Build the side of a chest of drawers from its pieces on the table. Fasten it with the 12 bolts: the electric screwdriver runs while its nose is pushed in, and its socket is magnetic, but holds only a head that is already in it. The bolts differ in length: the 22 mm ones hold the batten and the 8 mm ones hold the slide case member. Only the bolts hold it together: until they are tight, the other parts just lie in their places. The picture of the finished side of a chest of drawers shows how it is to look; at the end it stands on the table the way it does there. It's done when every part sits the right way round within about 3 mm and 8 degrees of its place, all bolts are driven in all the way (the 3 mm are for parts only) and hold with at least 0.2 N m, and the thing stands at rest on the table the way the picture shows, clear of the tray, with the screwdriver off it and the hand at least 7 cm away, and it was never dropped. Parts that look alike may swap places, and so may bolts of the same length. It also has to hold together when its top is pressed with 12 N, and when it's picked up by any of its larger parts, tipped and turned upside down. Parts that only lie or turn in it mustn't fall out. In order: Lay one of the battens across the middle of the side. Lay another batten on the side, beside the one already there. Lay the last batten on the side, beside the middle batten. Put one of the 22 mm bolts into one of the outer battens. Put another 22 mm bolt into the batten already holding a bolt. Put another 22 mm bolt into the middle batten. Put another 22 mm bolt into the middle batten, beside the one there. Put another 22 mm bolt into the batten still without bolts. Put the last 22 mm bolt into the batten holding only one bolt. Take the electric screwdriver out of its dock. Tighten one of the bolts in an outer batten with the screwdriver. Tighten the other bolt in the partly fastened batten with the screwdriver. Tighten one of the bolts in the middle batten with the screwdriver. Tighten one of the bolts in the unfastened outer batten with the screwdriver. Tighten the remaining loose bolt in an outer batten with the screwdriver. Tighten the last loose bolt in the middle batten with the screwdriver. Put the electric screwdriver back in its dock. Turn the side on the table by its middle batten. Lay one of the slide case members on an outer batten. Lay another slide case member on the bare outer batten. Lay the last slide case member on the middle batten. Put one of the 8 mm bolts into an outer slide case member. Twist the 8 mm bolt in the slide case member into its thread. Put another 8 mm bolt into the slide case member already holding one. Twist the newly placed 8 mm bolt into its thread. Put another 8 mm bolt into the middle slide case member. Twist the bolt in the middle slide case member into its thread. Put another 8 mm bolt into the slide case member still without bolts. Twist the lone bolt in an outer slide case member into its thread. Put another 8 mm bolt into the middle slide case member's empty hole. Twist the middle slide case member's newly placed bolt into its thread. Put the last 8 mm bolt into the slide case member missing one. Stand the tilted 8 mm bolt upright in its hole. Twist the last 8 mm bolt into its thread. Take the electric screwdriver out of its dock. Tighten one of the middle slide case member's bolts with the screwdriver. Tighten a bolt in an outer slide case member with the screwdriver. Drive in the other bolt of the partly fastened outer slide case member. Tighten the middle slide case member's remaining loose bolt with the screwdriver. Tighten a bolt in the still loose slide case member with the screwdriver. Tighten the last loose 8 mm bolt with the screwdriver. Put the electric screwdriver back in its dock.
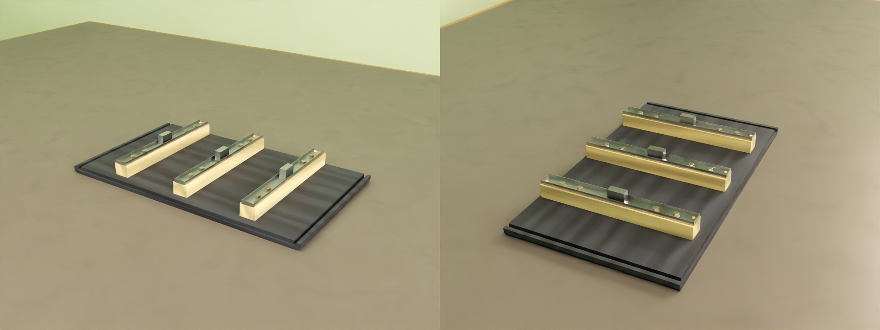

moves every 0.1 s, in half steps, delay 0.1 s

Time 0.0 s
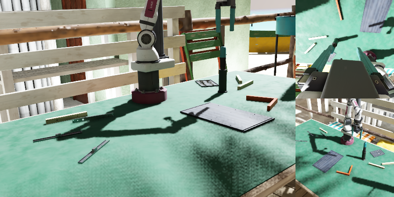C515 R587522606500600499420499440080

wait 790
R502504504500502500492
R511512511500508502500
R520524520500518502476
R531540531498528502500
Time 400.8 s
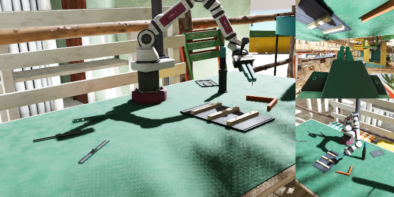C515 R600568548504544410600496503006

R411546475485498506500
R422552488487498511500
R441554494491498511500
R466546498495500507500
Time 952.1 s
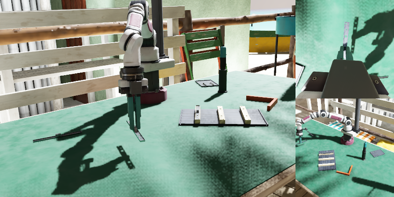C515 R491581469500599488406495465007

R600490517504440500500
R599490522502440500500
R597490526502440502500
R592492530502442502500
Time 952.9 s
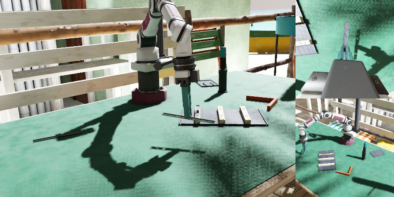C515 R532577480505600495469497405007

R583500543502440500500
R580502548504442500500
R578502550504442498500
R574504552504440498500
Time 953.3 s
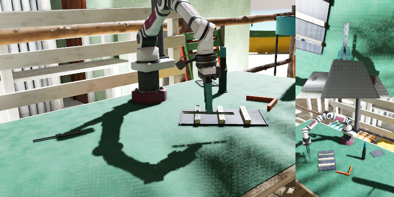C515 R549577489506600499512499401007

R572504555504440498500
R572504555504442498500
R570506555504442498500
R565508559504440498500
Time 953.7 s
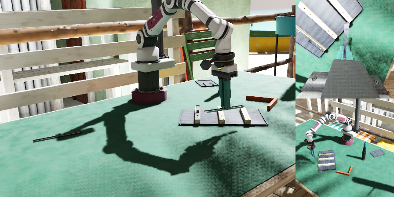C515 R565578501506600505554500416007

R559508564504440498500
R559508566504442496500
R560510568506442495500
R556512568506442495500
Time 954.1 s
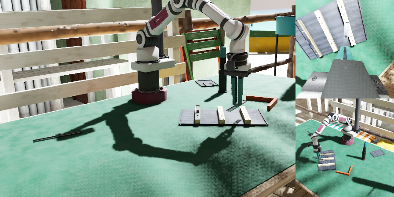C515 R578580515505599510585501447007

R547514565506446497500
R536524550504458498500
R524532534504472498500
R510534517502486498500
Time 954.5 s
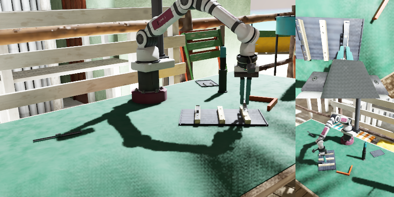C515 R587584527502599514598501481007

R502530504
hold
R500504498
hold
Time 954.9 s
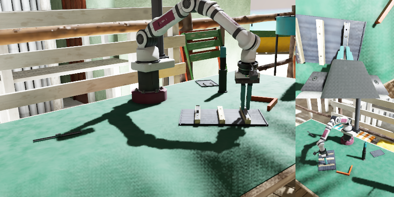C515 R588589528502599515599500485007

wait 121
R500504502
R500510502
R500510500
R500504500500500498500
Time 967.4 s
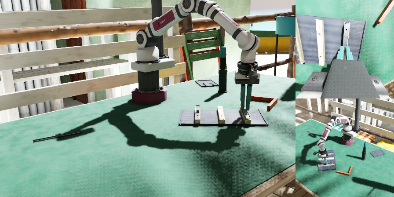C515 R588590528502599515599500484007

R500500500
R500500500500500500500
hold
hold
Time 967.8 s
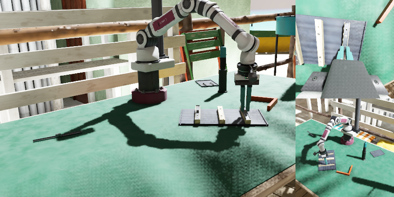C515 R588591528503599515599499484007

hold
hold
hold
hold
hold
hold
hold
hold
hold
hold
hold
hold
hold
hold
hold
hold
hold
hold
hold
hold
hold
hold
hold
hold
hold
hold
hold
hold
hold
hold
hold
hold
hold
hold
hold
hold
hold
hold
hold
hold
hold
hold
hold
hold
hold
hold
hold
hold
hold
hold
hold
hold
hold
hold
hold
hold
hold
hold
hold
hold
hold
hold
hold
hold
hold
hold
hold
hold
hold
hold
hold
hold
hold
hold
R500502500
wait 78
R498500500
hold
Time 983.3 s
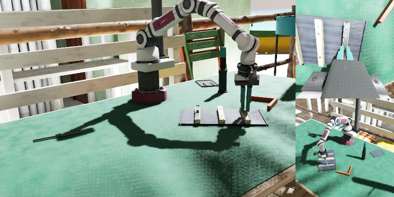C515 R588591528503599515599499484007

R500502500
hold
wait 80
R498502500500500500515
hold
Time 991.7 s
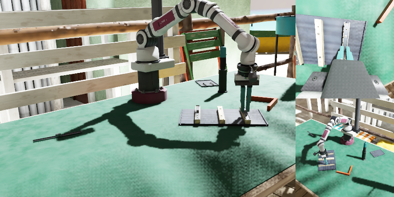C515 R588591528503599515599499484007

hold
hold
hold
hold
hold
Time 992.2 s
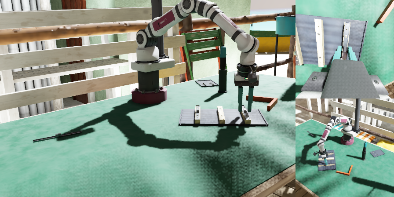C515 R588591528503599515599499484022

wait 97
R500498500
R498486498
R494472499500500500504
R472464497502504502500
R443464492503508506500
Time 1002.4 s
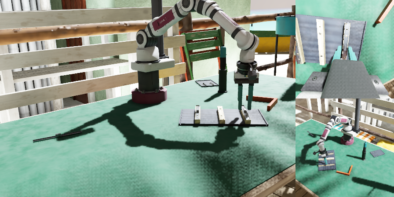C515 R587588528503599515599499484022

R416474487505512508500
R398484485505514508505
R389490482503516508505
R387490480503516508505
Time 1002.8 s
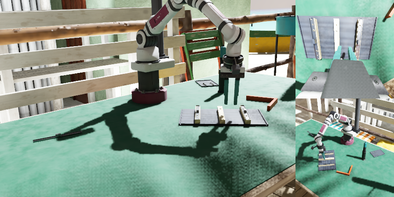C515 R571582525501599517597503476022

R387492482503518508497
R390494484503520508500
R390494484501520508500
R385494482501522506500
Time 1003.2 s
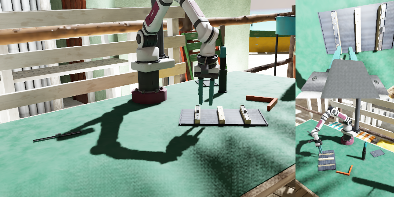C515 R547581521500598519593507463024

R388494484501522506500
R390494484499522506500
R392496483499522506500
R391496481496522504500
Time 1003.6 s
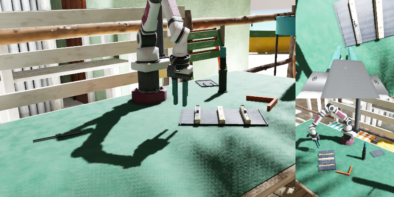C515 R524579518501598518585509449024

R389498480496522504500
R387500478495524507500
R387504478495522507500
R387506482495522507500
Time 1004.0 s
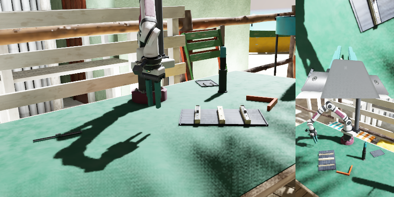C515 R501578514502599515575509435024

R388508484493522507500
R386508486491520507500
R386508484491518507500
R387510482491518509500
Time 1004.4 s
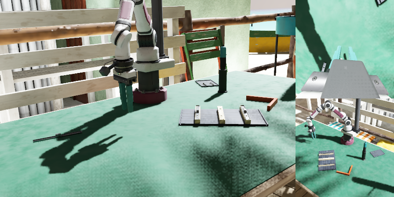C515 R477580510501599510564507423024

R389512482491516509500
R391512481491516509500
R389514482489516511500
R387516482489514511500
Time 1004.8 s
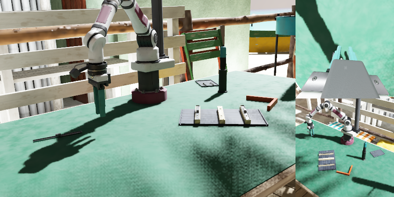C515 R454582507498600505553505415024

R387518480489512511500
R389518482489512513500
R402516484489510511500
R418518487489508511500
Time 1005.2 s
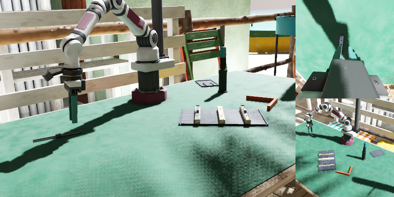C515 R430585503491600498544502410024

R447524492
R475528497496502504500
R492520497
R498508498
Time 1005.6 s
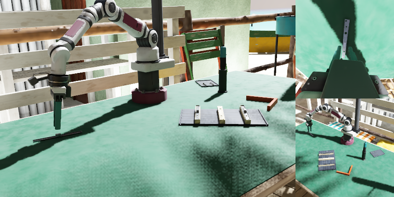C515 R419590501486599494541500409024

hold
hold
hold
hold
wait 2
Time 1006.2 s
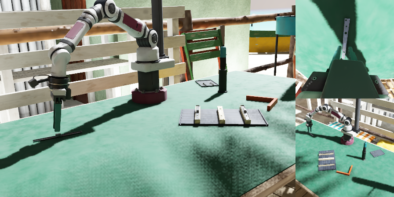C515 R418591501486599493541500409024

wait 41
R500504500
R500512500
R500520500
R500524502
R500520502
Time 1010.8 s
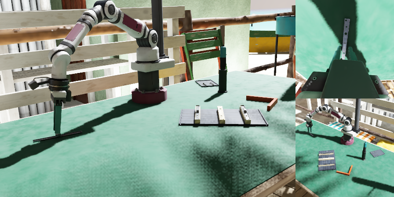C515 R418594501486599494541500409024

hold
hold
R500500500500500500476
hold
